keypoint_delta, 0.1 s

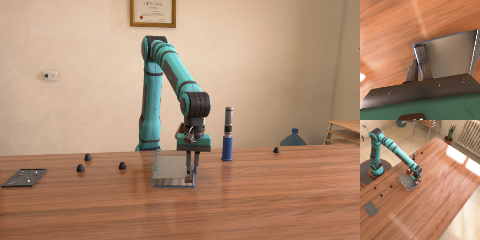R 46 370 948, -3 100 0, -100 -3 0, 12. Base. Camera 418, 0 21 98, 100 -2 0

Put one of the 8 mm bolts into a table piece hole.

R500494499 B500500500
